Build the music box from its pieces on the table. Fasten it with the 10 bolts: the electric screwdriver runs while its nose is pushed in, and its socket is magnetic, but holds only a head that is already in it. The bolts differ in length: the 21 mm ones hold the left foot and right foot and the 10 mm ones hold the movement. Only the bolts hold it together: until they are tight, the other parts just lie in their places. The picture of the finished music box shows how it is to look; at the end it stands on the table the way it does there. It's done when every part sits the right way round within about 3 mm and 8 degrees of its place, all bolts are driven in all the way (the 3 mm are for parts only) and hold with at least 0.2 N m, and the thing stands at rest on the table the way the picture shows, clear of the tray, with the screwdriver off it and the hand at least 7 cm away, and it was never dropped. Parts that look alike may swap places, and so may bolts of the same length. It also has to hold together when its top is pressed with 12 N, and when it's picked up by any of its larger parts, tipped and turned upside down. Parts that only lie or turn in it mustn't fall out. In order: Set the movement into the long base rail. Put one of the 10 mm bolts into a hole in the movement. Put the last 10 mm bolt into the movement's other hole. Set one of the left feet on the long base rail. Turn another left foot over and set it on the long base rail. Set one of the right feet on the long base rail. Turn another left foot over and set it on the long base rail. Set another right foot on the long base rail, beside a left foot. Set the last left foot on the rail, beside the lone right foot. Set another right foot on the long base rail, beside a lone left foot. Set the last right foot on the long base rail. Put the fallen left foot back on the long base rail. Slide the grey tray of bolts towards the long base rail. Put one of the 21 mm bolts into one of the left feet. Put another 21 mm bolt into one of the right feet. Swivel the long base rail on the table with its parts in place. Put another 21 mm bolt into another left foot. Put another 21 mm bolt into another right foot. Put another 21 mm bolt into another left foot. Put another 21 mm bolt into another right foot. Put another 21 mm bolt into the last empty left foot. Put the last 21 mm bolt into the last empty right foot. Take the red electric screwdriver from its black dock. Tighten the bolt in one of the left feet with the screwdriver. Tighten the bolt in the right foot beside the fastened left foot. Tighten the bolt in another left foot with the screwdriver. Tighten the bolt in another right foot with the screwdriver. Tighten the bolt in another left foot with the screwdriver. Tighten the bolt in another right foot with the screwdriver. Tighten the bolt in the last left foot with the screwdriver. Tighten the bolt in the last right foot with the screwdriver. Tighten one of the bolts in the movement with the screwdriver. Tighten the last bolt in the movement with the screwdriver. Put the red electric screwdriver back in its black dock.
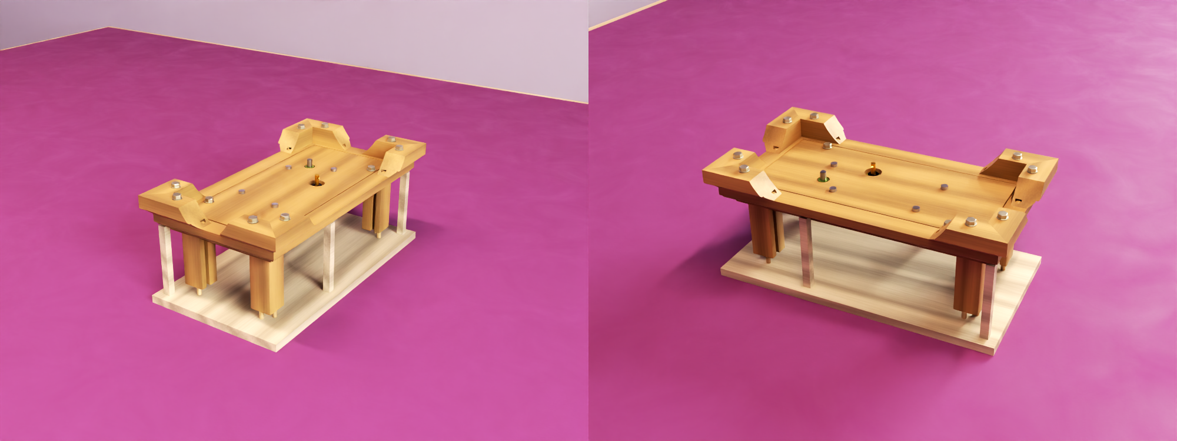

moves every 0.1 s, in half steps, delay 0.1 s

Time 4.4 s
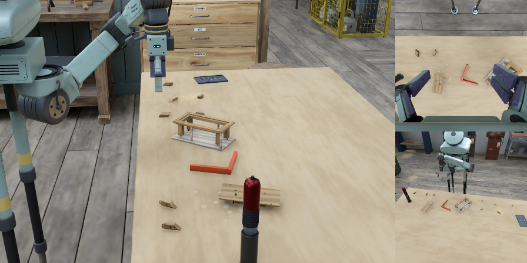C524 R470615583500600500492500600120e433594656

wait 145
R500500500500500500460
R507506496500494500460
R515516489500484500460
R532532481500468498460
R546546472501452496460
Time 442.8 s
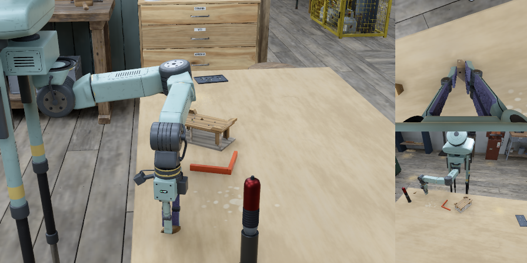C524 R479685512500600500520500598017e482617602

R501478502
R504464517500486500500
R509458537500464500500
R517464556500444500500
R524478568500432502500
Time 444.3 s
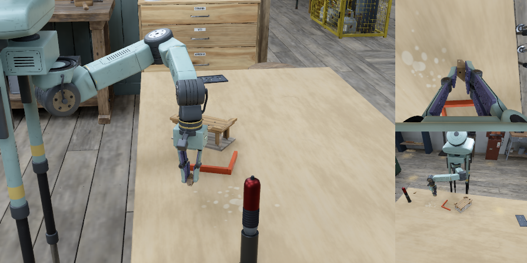C524 R494672557500600500401500516017e467601643

R525488572500424500500e468504552
R526486570502424500500e471514548
R525486572502424500500
R522484576502424500500
R522486576500424500500
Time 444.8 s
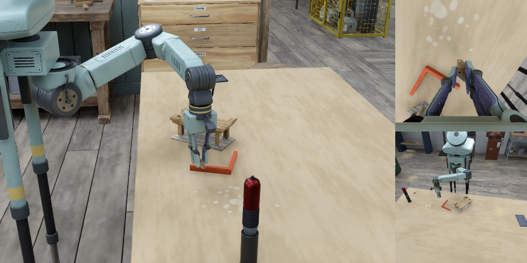C524 R500668576500600500414500449017e458600656

R523490574500424500500e467508541
R525490572500424500500e472518538
R525490572502424500500
R526492570502426500500
R526492568502426500500
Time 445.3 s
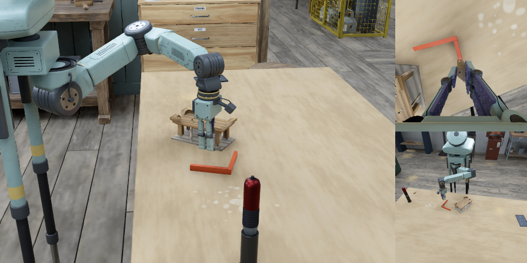C524 R507665595500600500466500406017e449600665

R526490570500424500500e472496522
R526488570500424498500e477518525
R525488574500424500500
R522488578500424500500
R521488582502422500500
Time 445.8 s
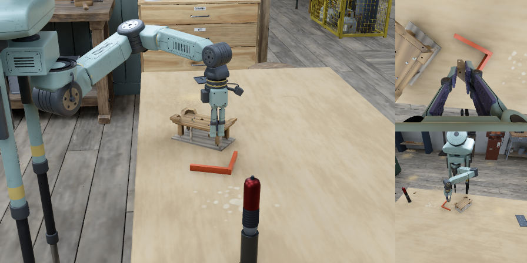C524 R513662615500600499534500406017e442600670

R522490576502424500500
R523490572500426500500e485500511
R524492568500426498500e490520516
R516502550500446498500
R512518526502470500500
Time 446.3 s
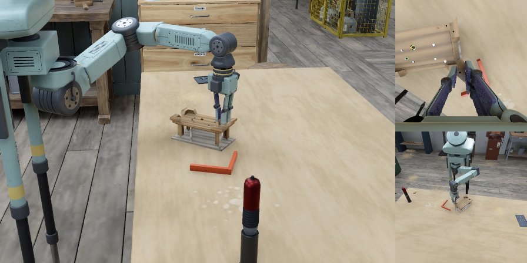C524 R519660633500600499584499445017e438601674

R505520505
hold
hold
hold
R500500500
hold
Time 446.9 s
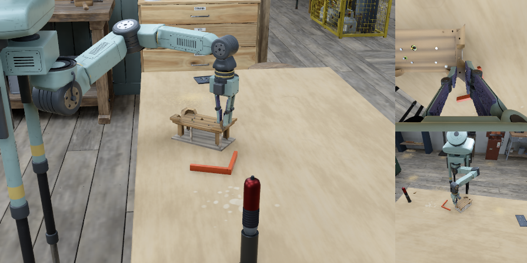C524 R520663633500600500585500448017e439602673

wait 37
R501504502
R503510505
R503516505498498500500
R501518502
R500514502500500500500
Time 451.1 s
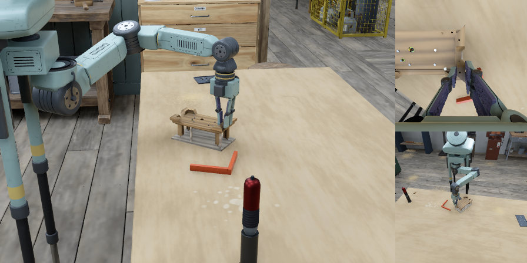C524 R520666634500600499586500449017e439604674

R498508500
R499506498
R500506498
hold
hold
